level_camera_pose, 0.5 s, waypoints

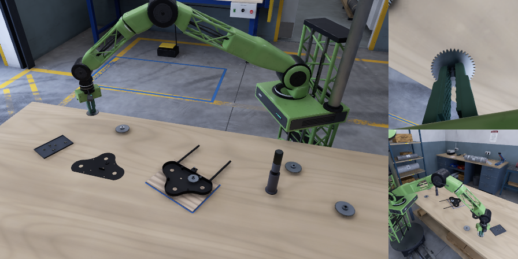R -514 855 1326, 0 100 0, -79 0 -61, 9. Base. Camera 923, 0 59 81, 100 0 0
R372714582500600500421500439009 B500500500

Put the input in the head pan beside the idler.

R372714582500600499421500439000 B460523513
